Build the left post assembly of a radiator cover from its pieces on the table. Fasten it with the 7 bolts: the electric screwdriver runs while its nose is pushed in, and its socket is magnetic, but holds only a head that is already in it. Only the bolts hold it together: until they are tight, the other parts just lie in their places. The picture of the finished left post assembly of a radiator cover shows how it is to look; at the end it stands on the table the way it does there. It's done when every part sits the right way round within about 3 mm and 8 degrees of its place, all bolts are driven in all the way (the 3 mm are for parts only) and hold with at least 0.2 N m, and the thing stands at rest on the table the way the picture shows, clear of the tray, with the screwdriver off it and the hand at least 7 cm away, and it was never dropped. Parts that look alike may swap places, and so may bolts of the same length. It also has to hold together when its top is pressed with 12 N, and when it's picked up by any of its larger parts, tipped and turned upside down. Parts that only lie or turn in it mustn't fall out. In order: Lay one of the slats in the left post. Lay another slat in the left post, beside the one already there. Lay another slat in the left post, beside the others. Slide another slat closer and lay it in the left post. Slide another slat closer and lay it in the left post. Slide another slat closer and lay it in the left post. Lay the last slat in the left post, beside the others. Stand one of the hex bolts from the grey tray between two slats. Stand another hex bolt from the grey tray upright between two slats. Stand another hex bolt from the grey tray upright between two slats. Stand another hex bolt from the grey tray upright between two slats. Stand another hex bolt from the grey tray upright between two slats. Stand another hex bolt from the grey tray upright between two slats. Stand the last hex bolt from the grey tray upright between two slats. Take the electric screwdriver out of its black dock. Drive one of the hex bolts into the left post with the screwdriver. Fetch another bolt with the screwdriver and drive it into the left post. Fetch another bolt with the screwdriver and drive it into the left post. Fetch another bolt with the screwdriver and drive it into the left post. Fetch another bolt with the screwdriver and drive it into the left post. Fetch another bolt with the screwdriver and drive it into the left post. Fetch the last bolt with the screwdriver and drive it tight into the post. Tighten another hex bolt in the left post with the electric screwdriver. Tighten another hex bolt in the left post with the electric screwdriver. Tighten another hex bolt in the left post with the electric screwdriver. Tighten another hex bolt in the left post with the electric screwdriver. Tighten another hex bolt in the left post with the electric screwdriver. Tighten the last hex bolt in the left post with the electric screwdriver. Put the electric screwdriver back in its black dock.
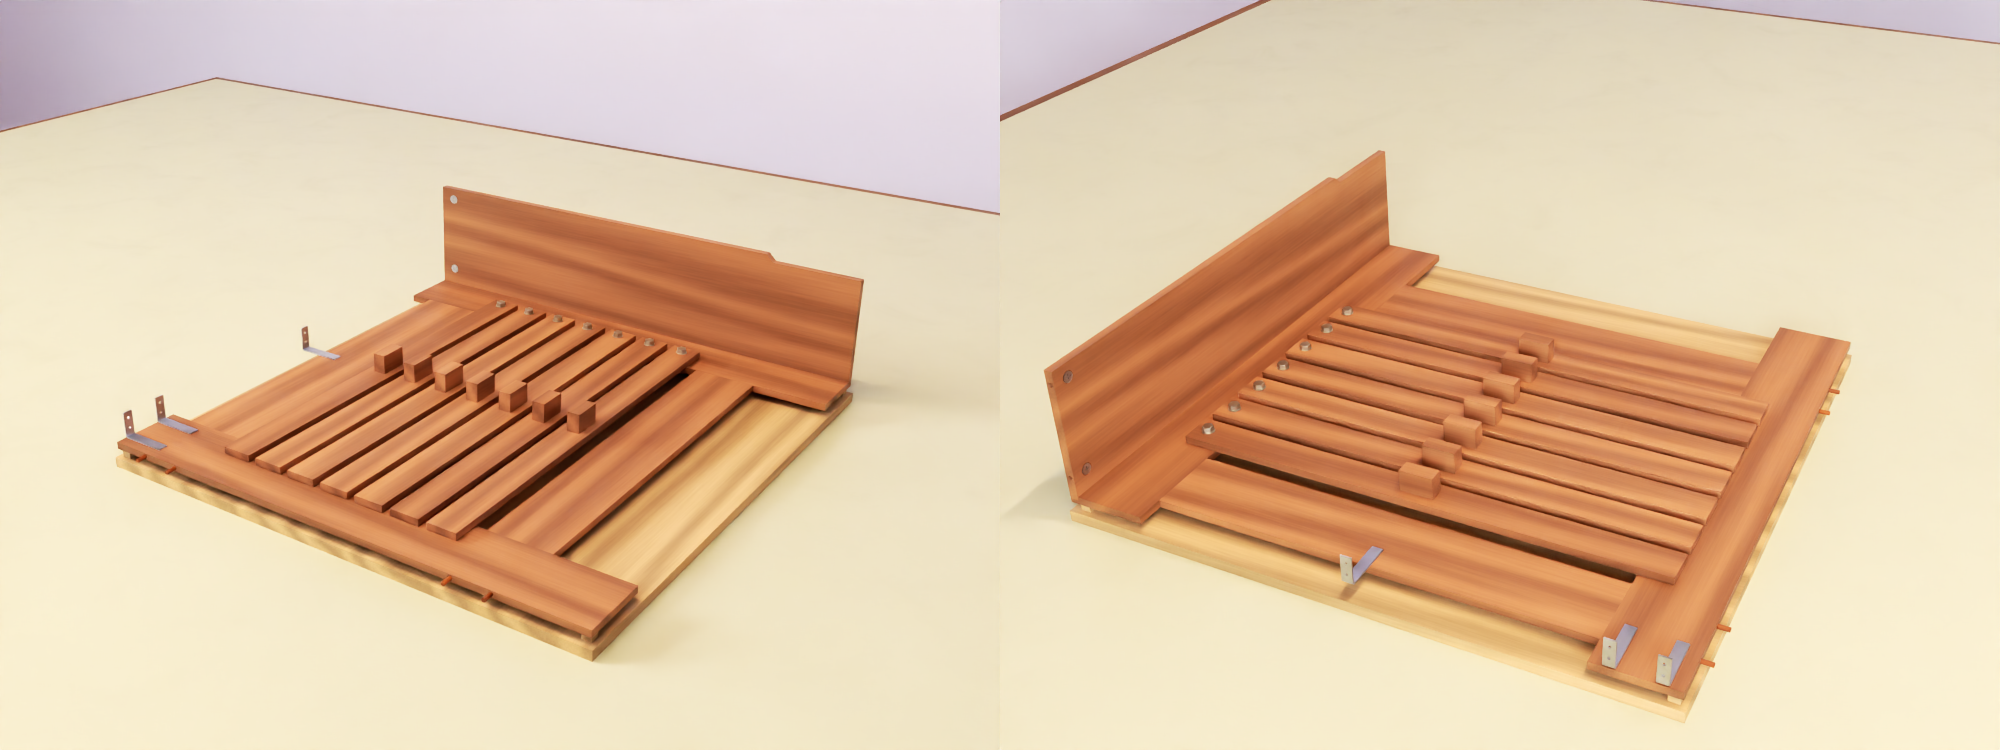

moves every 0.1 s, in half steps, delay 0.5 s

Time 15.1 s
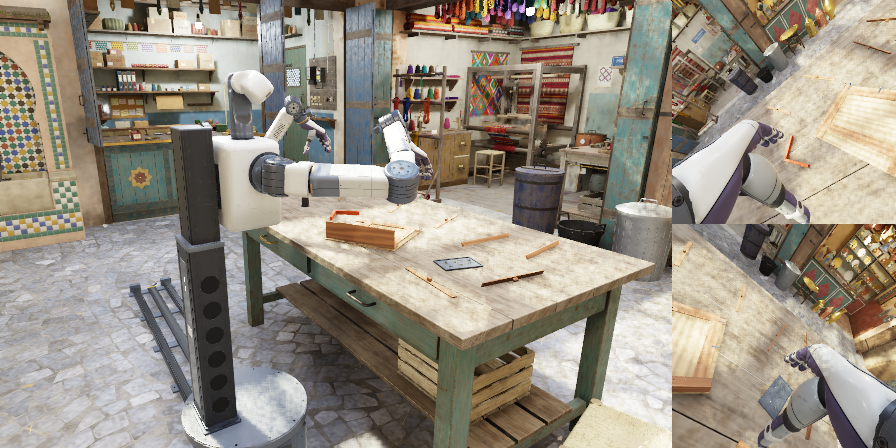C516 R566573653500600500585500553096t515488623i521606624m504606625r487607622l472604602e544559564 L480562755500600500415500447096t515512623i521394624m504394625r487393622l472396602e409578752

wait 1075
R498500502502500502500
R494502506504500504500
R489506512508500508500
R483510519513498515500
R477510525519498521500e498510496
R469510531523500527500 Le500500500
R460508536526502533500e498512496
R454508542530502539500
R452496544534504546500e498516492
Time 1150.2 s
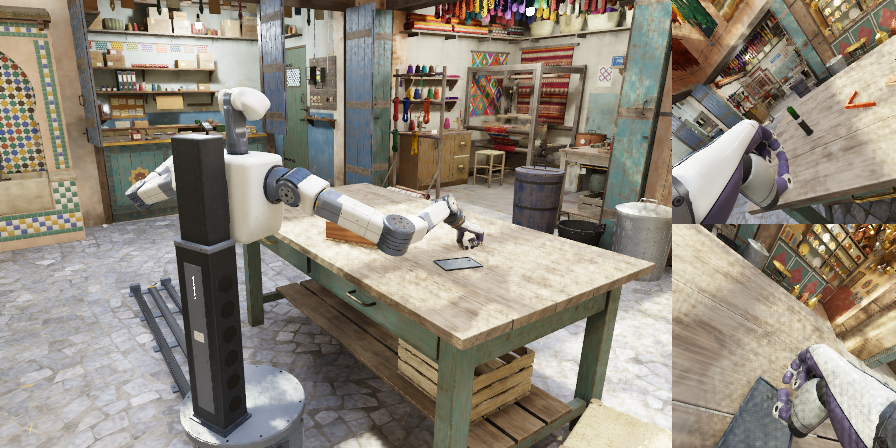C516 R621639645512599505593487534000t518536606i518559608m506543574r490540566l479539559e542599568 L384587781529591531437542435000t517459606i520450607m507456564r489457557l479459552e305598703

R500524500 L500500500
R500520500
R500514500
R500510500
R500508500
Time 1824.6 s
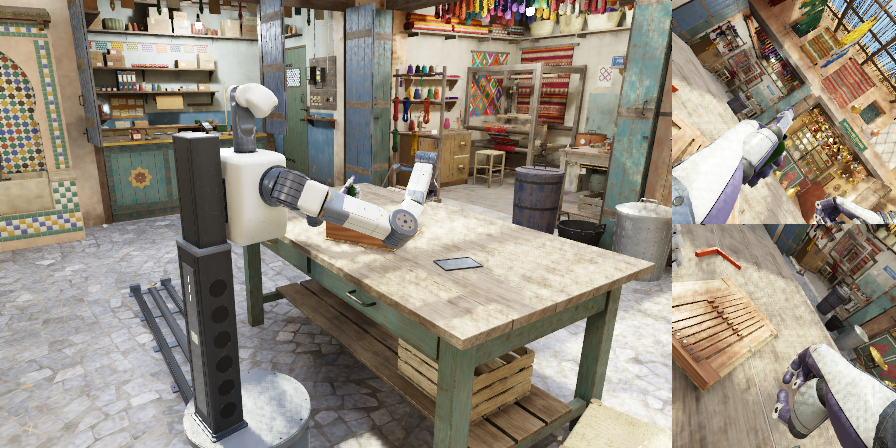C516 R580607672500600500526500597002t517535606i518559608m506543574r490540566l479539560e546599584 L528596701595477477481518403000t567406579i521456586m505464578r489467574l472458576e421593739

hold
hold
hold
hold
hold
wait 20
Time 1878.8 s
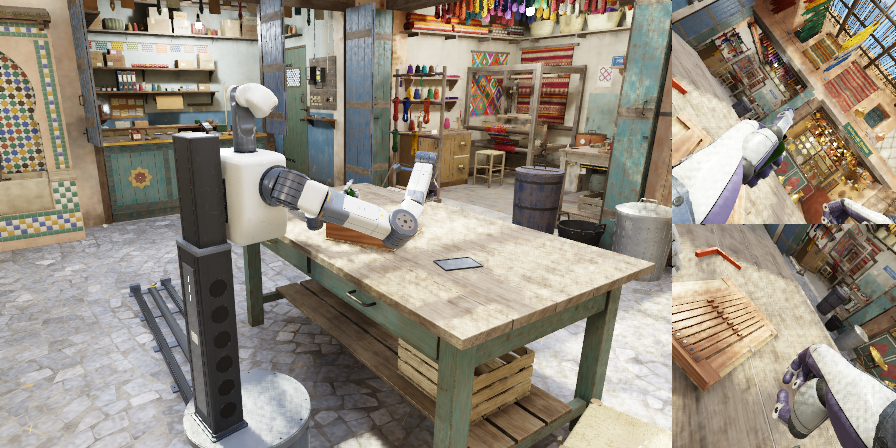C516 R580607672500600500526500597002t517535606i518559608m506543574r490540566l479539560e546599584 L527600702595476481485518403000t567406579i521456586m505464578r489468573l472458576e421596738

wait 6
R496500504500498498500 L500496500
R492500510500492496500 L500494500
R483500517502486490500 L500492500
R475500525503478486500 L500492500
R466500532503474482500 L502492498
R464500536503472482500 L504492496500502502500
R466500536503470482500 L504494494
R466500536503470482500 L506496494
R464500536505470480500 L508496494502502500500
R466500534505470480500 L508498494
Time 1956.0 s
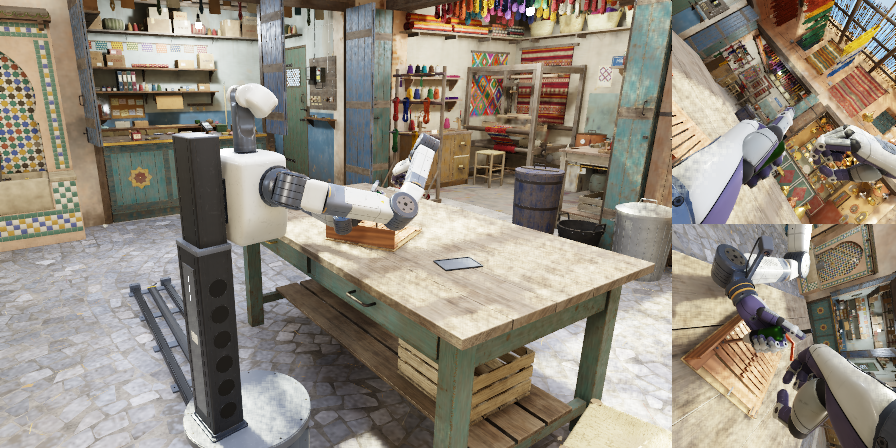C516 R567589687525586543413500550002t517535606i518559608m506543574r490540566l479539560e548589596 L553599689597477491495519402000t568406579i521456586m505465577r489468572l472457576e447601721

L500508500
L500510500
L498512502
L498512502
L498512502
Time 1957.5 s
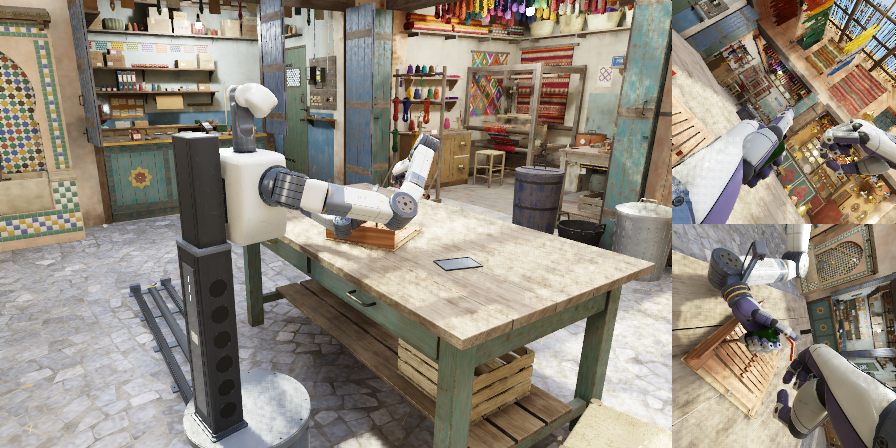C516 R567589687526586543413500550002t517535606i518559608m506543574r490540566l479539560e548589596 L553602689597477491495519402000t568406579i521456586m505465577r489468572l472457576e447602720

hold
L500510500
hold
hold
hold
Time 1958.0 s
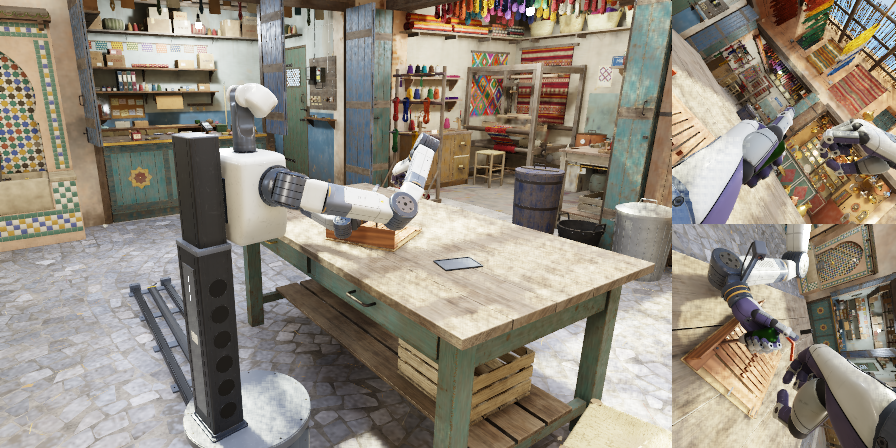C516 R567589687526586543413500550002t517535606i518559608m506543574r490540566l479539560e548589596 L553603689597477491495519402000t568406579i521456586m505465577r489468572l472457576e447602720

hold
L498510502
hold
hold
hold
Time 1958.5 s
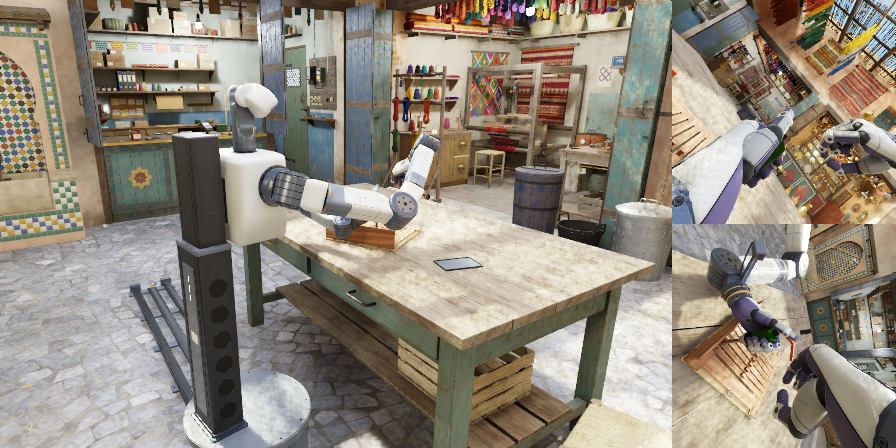C516 R567589687526586543413500550002t517535606i518559608m506543574r490540566l479539560e548589596 L553603689597477491496519402000t568406579i521456587m505465577r489468572l472457576e447603720

hold
hold
hold
hold
hold
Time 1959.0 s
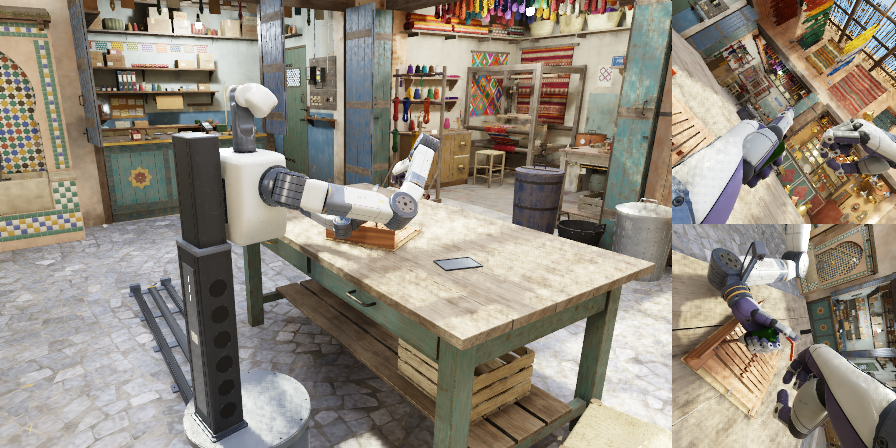C516 R567589687526586543413500550002t517535606i518559608m506543574r490540566l479539560e548589596 L553603689597477491495519402000t568406579i521456587m505465577r489468572l472457576e447603720

L500504500
L500496500
L500494502
L498496502500496500500
Le506498494
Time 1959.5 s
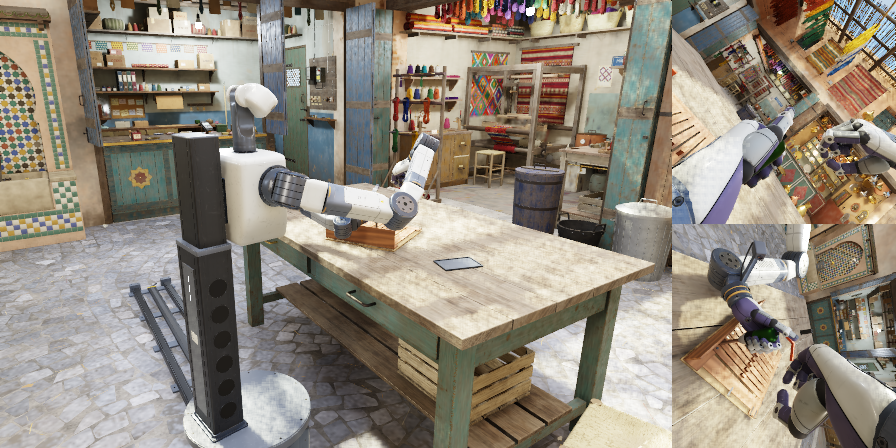C516 R567589687526586543413500550002t517535606i518559608m506543574r490540566l479539560e548589596 L553603689597477491495519402000t568406579i521456587m505465577r489468572l472457576e447603720

L500496500500494500500
L500494502
L500492500
L498490500500500500500
L498488498
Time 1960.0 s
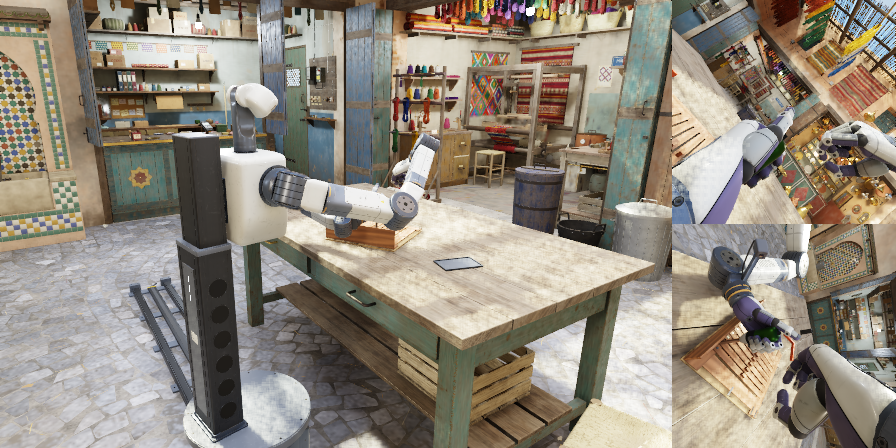C516 R567589687525586543413500550002t517535606i518559608m506543574r490540566l479539560e548589596 L553602689597477492497519402000t568406579i521456586m505465577r489468572l472457576e447602720

hold
hold
hold
hold
hold
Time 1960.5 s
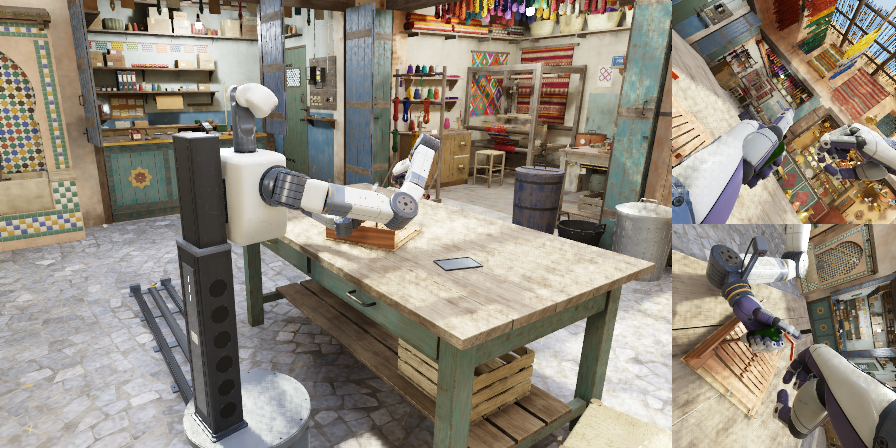C516 R567589687525586543413500550002t517535606i518559608m506543574r490540566l479539560e548588596 L553600689597476494499519402000t568406579i521456586m505465577r489468572l472457576e448602719

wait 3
L500498500
L504494498
L512486493e512488495
L519482489
L523486485
L521494487
L512498493
hold
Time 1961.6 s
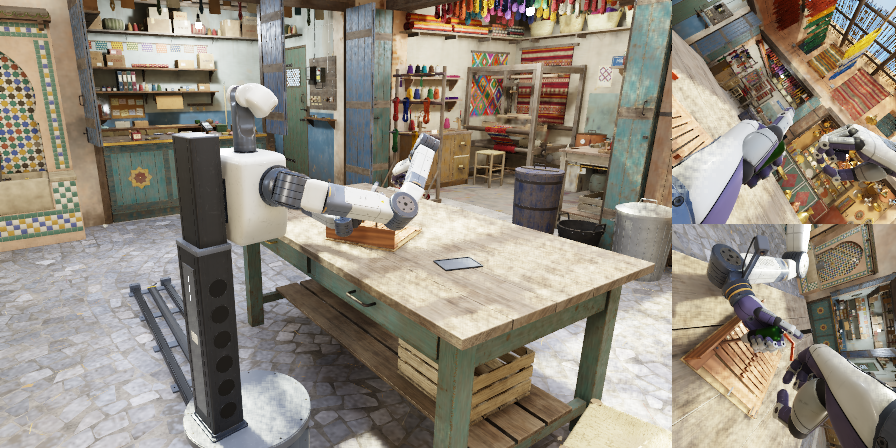C516 R567589687525586543413500550002t517535606i518559608m506543574r490540566l479539560e548589596 L553600689597476494499519402000t568406579i521456586m505465577r489468572l472457576e448602719

hold
L498498500
hold
hold
hold
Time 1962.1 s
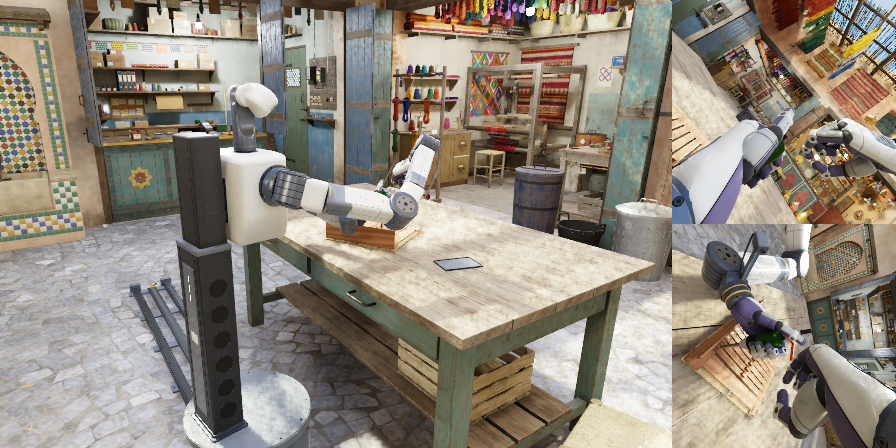C516 R567589687525586543413500550002t517535606i518559608m506543574r490540566l479539560e548588595 L558597686597476494499519402000t568406579i521456586m505465577r489468572l472457576e452601716

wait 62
L500500500
L502506500
L502510500
L502510500502500500500
L500508500
L500508500
L500506500
L500506500e504498500
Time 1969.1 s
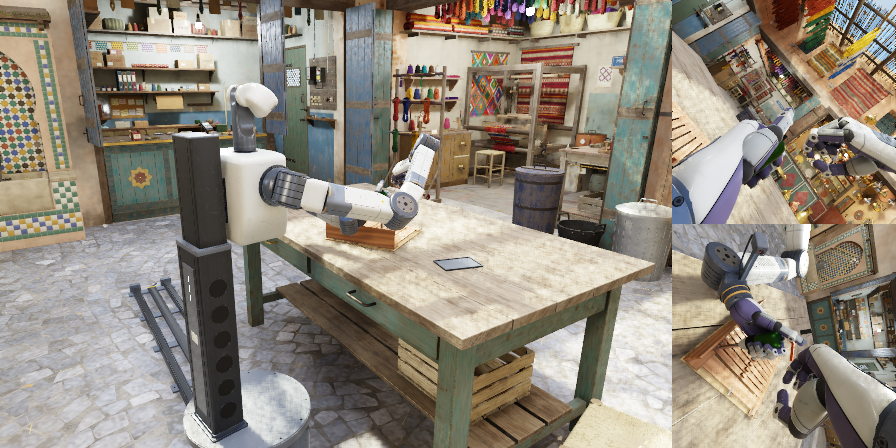C516 R567589687525586543413500550002t517535606i518559608m506543574r490540566l479539560e548588595 L558598687597477494499518402000t568406579i521456586m505465577r489468572l472457576e452601716

L500506498
L500506500
L500508500
L500512500
L500512500
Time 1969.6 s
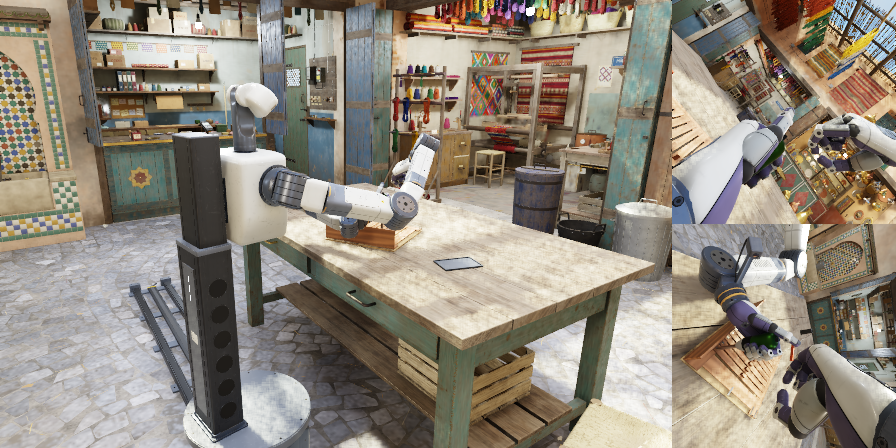C516 R567589687525586543413500550002t517535606i518559608m506543574r490540566l479539560e548588595 L558600687597476494499519402000t568406579i521456586m505465577r489468572l472457576e452602715

L500512500
L500514500
L498514500
L498514502
hold
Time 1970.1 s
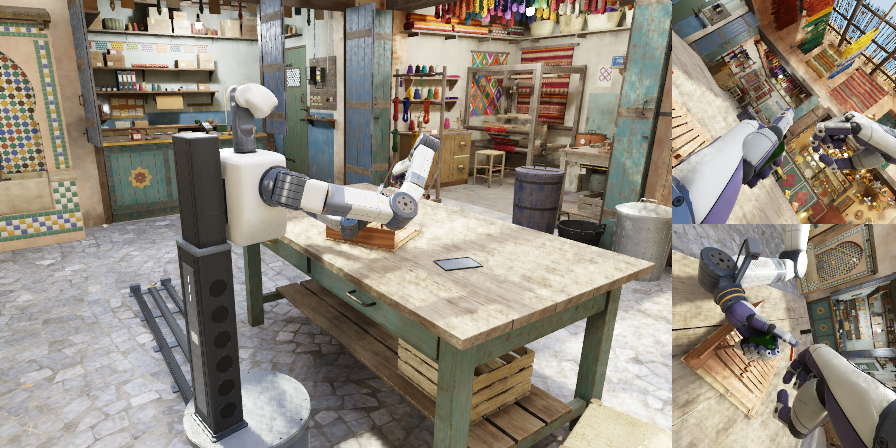C516 R567589687526586543413500550002t517535606i518559608m506543574r490540566l479539560e548589596 L558601686597476494499520402000t568406579i521456586m505465577r489468572l472457576e452602715

L502500500500500500500
L502498500
hold
hold
hold
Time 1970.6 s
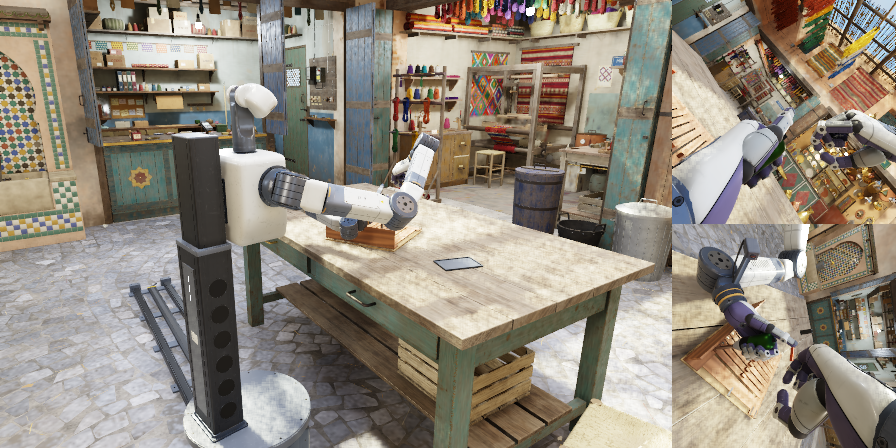C516 R567589686526586543413500550002t517535606i518559608m506543574r490540566l479539560e548589596 L558602686597477494499519402000t568406579i521456587m505465577r489468572l472457576e452603715

hold
hold
hold
L498502502
L498500502
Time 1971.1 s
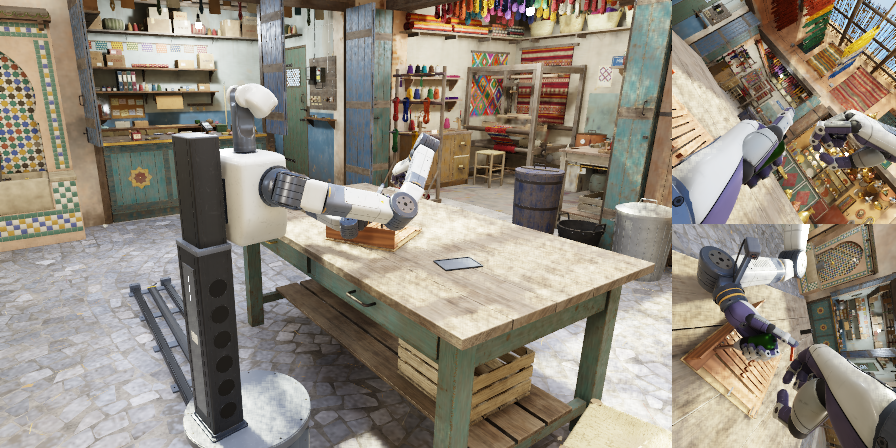C516 R567589687526586543413500550002t517535606i518559608m506543574r490540566l479539560e548589596 L558601686597477494499519402000t568406579i521456587m505465577r489469572l472458576e452603715

L500496502
L500490502
L500482500
L500472500
L498476500
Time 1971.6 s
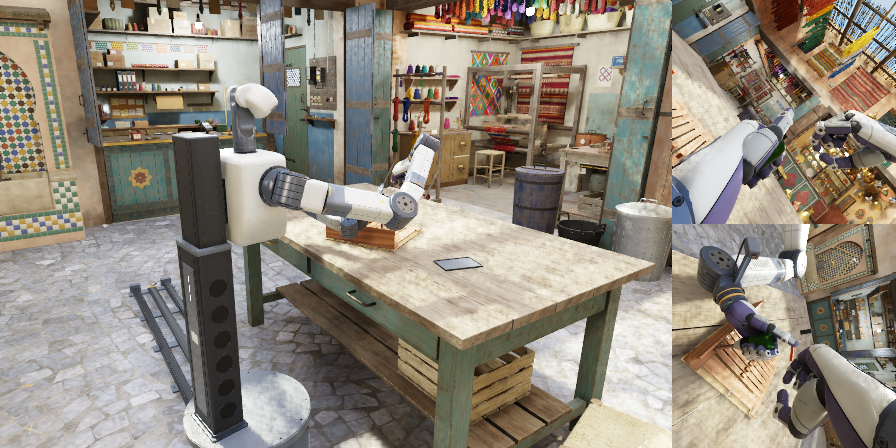C516 R567589687526586543413500550002t517535606i518559608m506543574r490540566l479539560e548589596 L558601686597477494499519402000t568406579i521456586m505465577r489469572l472458576e452603715

L498486500
L500496500
hold
hold
hold
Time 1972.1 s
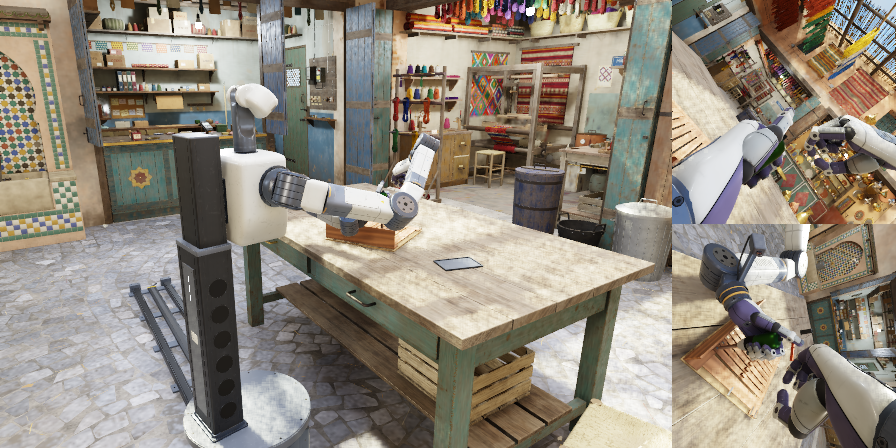C516 R567589687525586543413500550002t517535606i518559608m506543574r490540566l479539560e548589596 L558598687597476494499519402000t568406579i521456586m505465577r489469572l472458576e452602716

hold
hold
hold
hold
hold
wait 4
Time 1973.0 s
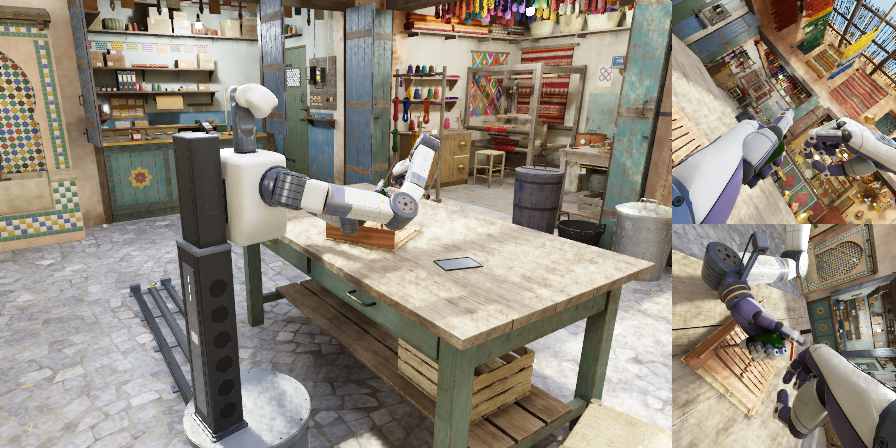C516 R567589687525586543413500550002t517535606i518559608m506543574r490540566l479539560e548589596 L558597687597476494499519402000t568406579i521456586m505465577r489469572l472458576e452601716

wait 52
L500502498
L500506498
L498510498
L498510498
L500510498
L500508500e502498498
L500508500
L500506500
L500506500
L500504500
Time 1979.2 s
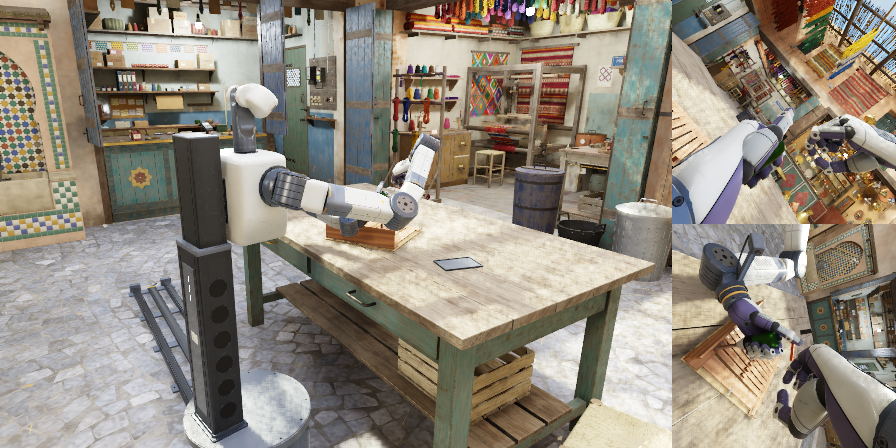C516 R567589687525586543413500550002t517535606i518559608m506543574r490540566l479539560e548589596 L558599686597476494499519402000t568406579i521456586m505465577r489469572l472458576e452603716

L500504500
L500506500
L500508500
L500510500
L500510500
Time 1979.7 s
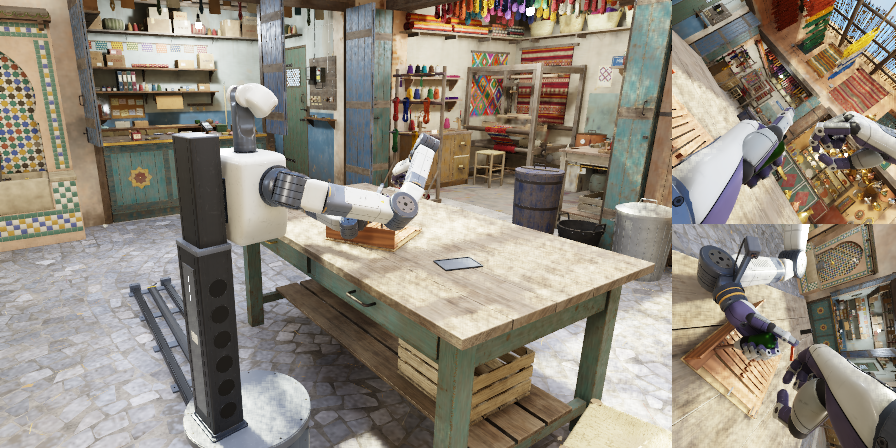C516 R567589687525586543413500550002t517535606i518559608m506543574r490540566l479539560e548589596 L558601686597476494499519402000t568406579i521456587m505465577r489469572l472458576e452603715

L500512500
hold
hold
hold
hold
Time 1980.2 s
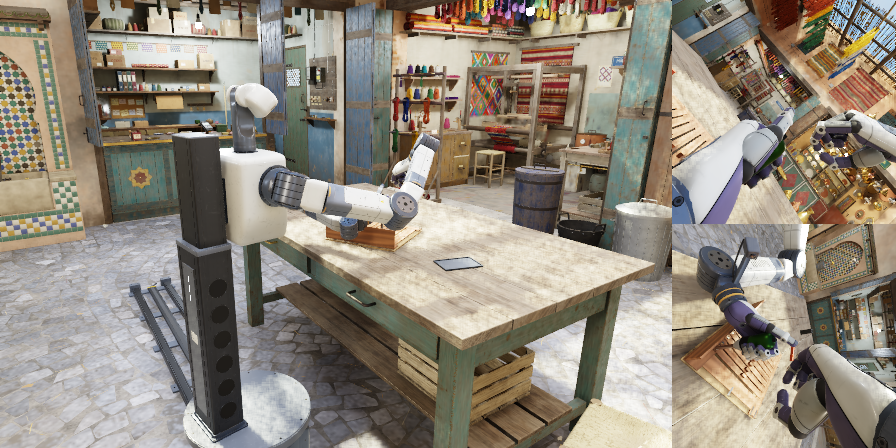C516 R567589687526586543413500550002t517535606i518559608m506543574r490540566l479539560e548589596 L558602686597477494499520402000t568406579i521456587m505465577r489469572l472458576e452603715

hold
L498510502
hold
hold
hold
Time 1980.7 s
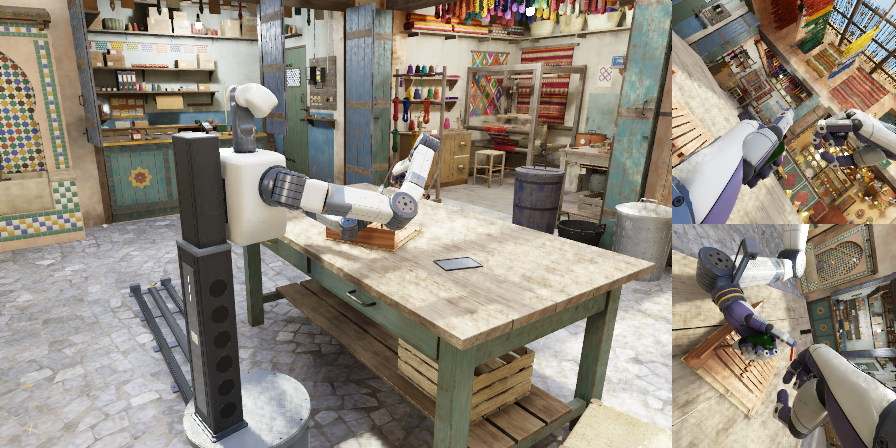C516 R567589687526586543413500550002t517535606i518559608m506543574r490540566l479539560e548589596 L558602686597477494499520402000t568406579i521456587m505465577r489469572l472458576e452604715

hold
hold
hold
hold
L500510500
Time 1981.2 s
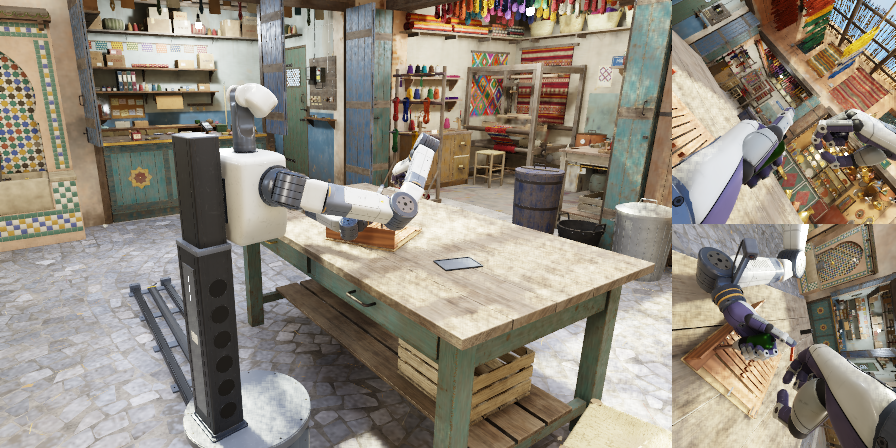C516 R567589687526586543413500550002t517535606i518559608m506543574r490540566l479539560e548589596 L558602686597477494499520402000t568406579i521456587m505465577r489469572l472458576e452604715

hold
hold
hold
hold
hold
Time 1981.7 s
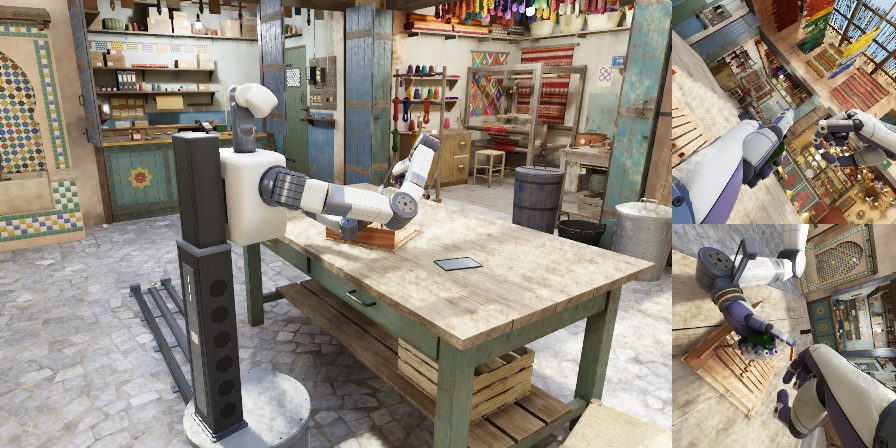C516 R567589687526586543413500550002t517535606i518559608m506543574r490540566l479539560e548589596 L558603686597477495499520402000t568406579i521456587m505465577r489468572l472457577e452604714

hold
hold
hold
hold
L500508502
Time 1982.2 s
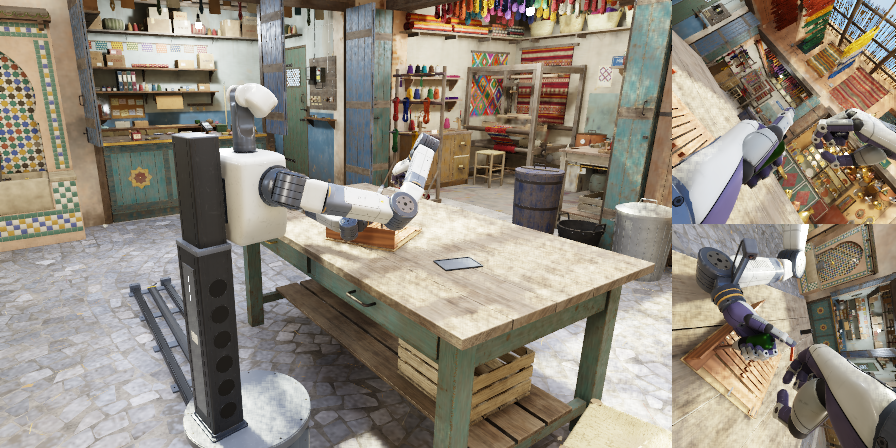C516 R567589687526586543413500550002t517535606i518559608m506543574r490540566l479539560e548589596 L558603686597477494499520402000t568406579i521456587m505465577r489468572l472457576e452604714

L500502502
L500494502
L500494502498498498500
L498496502498496498500
L498496500500496500500
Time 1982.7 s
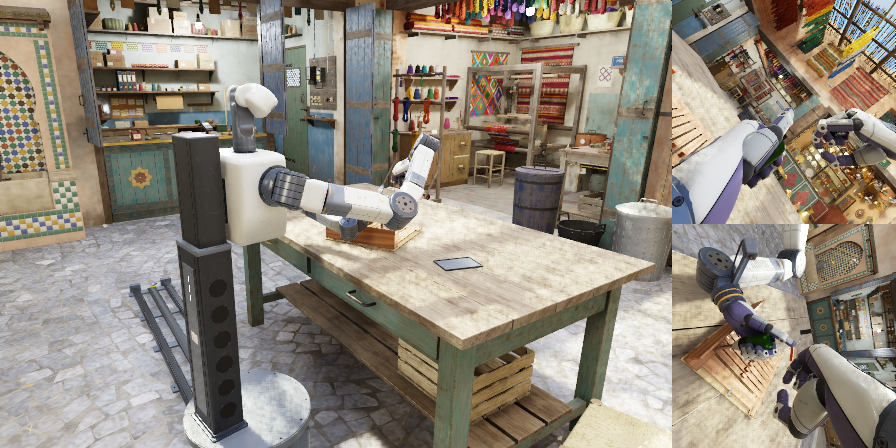C516 R567589687526586543413500550002t517535606i518559608m506543574r490540566l479539560e548589596 L558603686597477494499520402000t568406579i521456587m505465577r489468572l472457576e452604714

L500496500500496500500
L500494500e506492498
L500492500
L500488498
L500490498
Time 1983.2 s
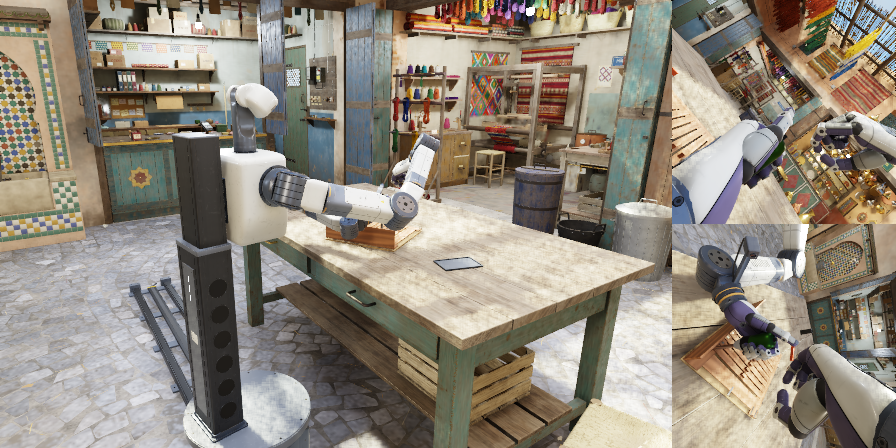C516 R567589687525586543413500550002t517535606i518559608m506543574r490540566l479539560e548589596 L558602687597477496501519402000t568406579i521456587m505465577r489469572l472457576e452604714

L500494500
hold
hold
hold
hold
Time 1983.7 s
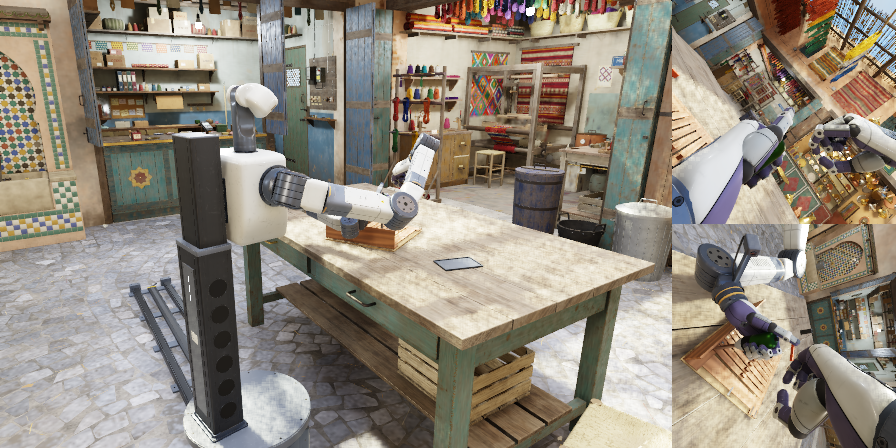C516 R567589687525586543413500550002t517535606i518559608m506543574r490540566l479539560e548588596 L558600687597476497502519402000t568406579i521456587m505465577r489469572l472457576e453603714

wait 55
L500488500
L500470500
L500450502
L498438506e503470518
L495434516
L493434530e488462531
L490434548
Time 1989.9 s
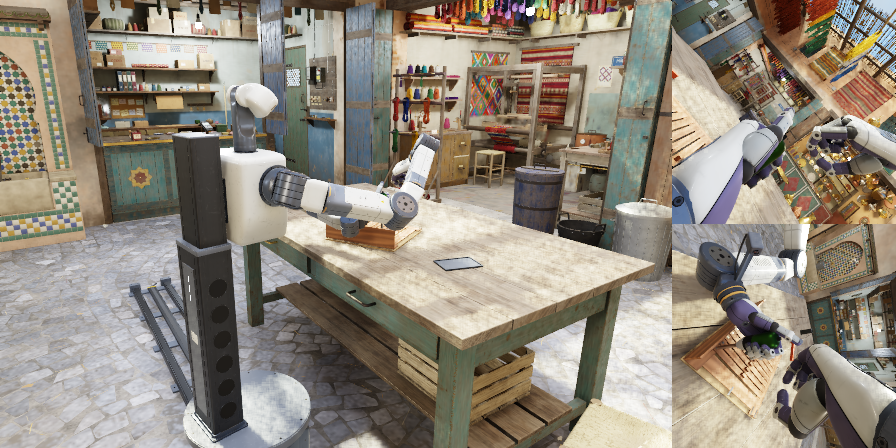C516 R567589687525586543413500550002t517535606i518559608m506543574r490540566l479539560e548589596 L558598687597476498502519402000t568406579i521456587m505465577r489469572l472457576e453603714

L485434561
L476440573e458460550
L470452581
L464466588e439470553
L462480588
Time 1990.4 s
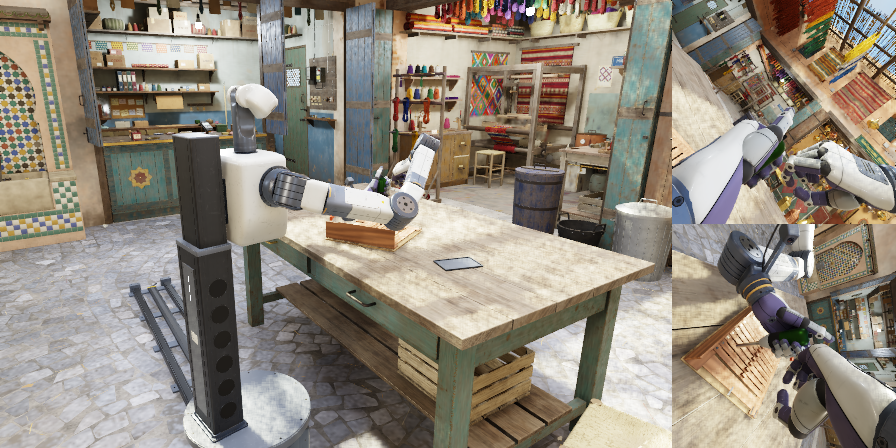C516 R567589687525586543413500550002t517535606i518559608m506543574r490540566l479539560e548589596 L557583691597476498502519402000t568406579i521456587m505465577r489469572l472457576e452596719

L462486590e432482543
L460488590
L462490582502500500500e434482533
L467494570
L475496557
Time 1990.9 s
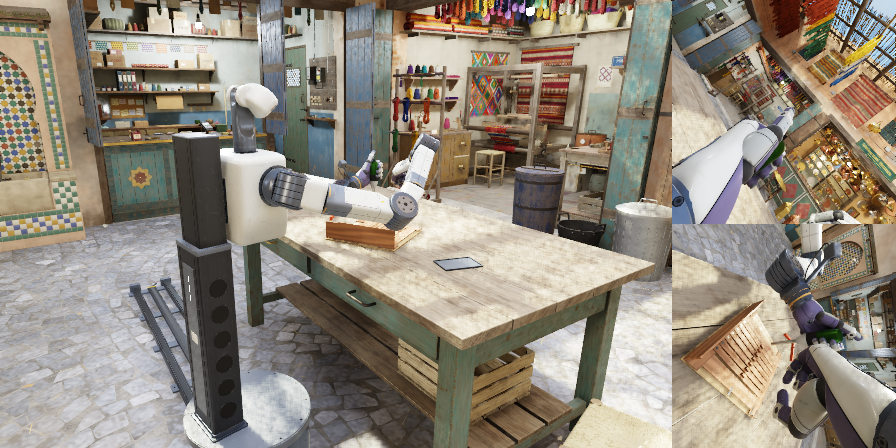C516 R567590687525586543413500550002t517535606i518559608m506543574r490540566l479539560e548589596 L550571711597476498502519402000t568406579i521456587m505465577r489469572l472457576e440587732

L482496541
L489498523
L494498508
hold
hold
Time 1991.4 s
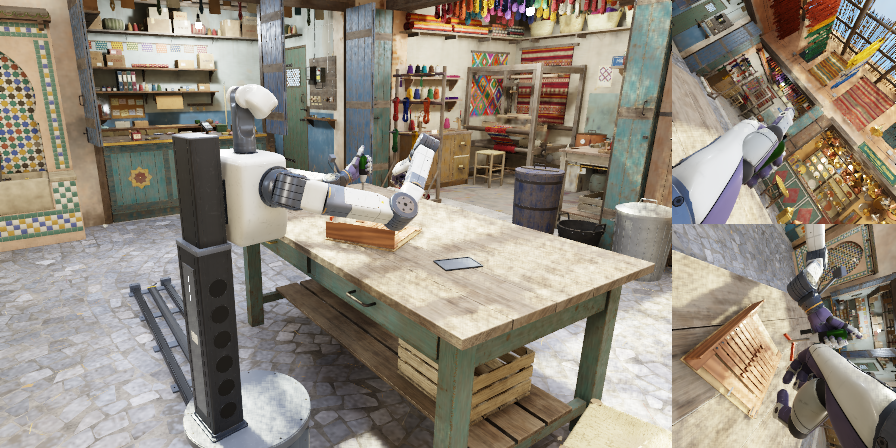C516 R567589687525586543413500550002t517535606i518559608m506543574r490540566l479539560e548589596 L541569732597476497502519402000t568406579i521456587m505465577r489469572l472457576e423583741

hold
hold
hold
hold
hold
hold
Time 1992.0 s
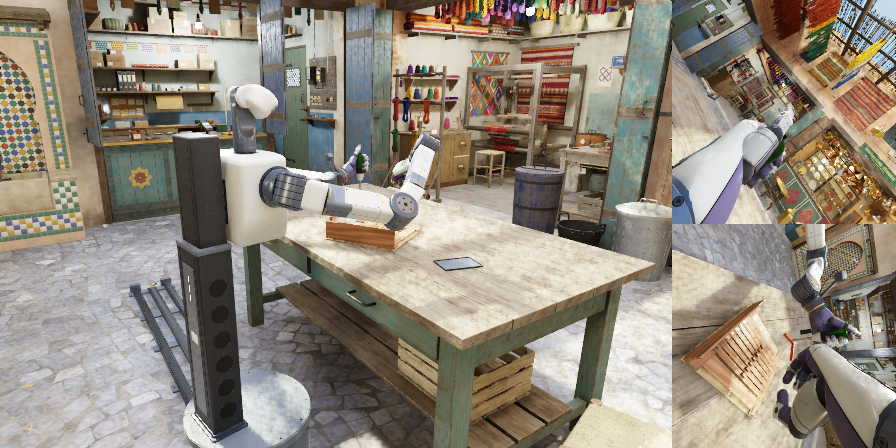C516 R567589687525586543413500550002t517535606i518559608m506543574r490540566l479539560e548589596 L539569737597476497502519402000t568406579i521456587m505465577r489469572l472457576e418583743

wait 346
R500500492502506502500
R503498482502512504500
R506498466504520506500
R506498456506526508500
R508498448508532508500
R511496446508534510500
R511496446508534510500
R509498446508534510500
R509498446508534510500
R509498444508534510500
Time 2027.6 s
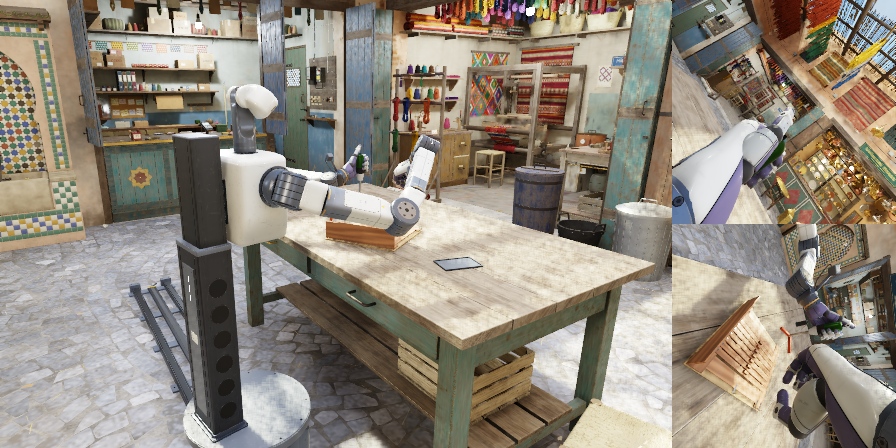C516 R568589681527586542421496561002t517535606i518559608m506543574r490540566l479539560e548592588 L539569737597476497502519402000t568406579i521456587m505465577r489469572l472457576e419583743

R509496446508534510500
R509498446508534510500
R508496448510534510500
R509496446510534510500
R509498446508534510500
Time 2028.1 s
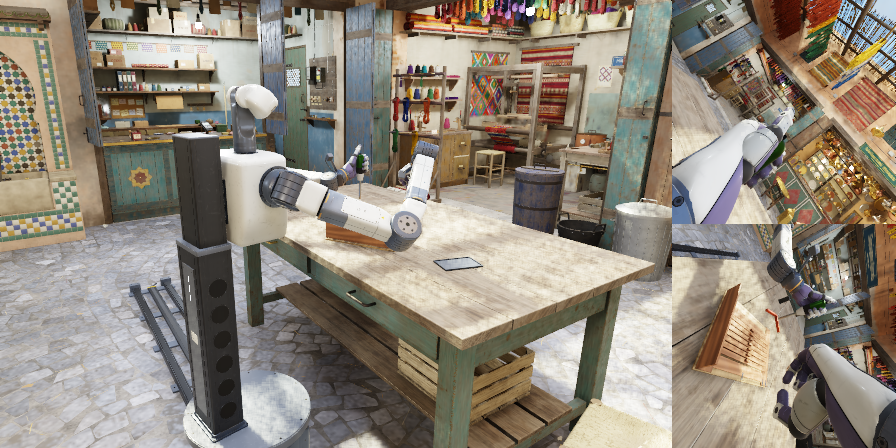C516 R571588667532586539444484581002t517535606i518559608m506543574r490540566l479539560e547598571 L539569737597476497502519402000t568406579i521456587m505465577r489469572l472457576e418583743

R511498446508534510500
R511498446508534510500
R509498446510534508500
R509498444510534508500
R509496444508534510500
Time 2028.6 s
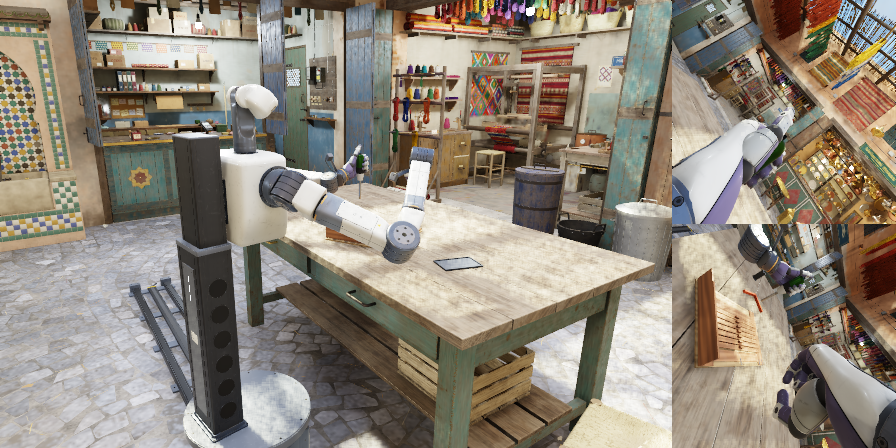C516 R573588653535587535473474593002t517535606i518559608m506543574r490540566l479539560e543601554 L539569737597476497502519402000t568406579i521456587m505465577r489469572l472457576e418583743

R511496446508534510500
R508496448510534508500
R508496448510534508500
R508496448510534508500
R511498446508534508500
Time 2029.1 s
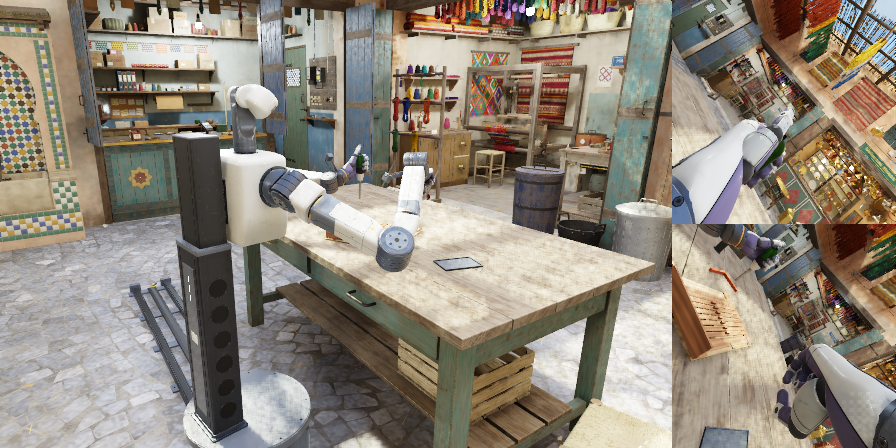C516 R576587639538587531505465594002t517535606i518559608m506543574r490540566l479539560e537600538 L539569737597476497502519402000t568406579i521456587m505465577r489469572l472457576e418583743

R509498446508534508500
R509496446510534508500
R509498446510534508500
R511498446510534508500
R511498446510534508500
